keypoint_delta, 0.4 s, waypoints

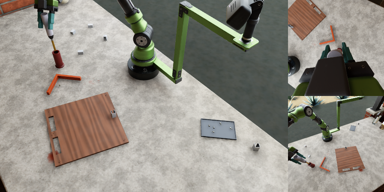R -465 712 1098, -12 82 -56, -98 0 21, 39. Camera 970, 0 74 68, 100 0 0

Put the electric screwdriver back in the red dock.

R500512500490500502509500498
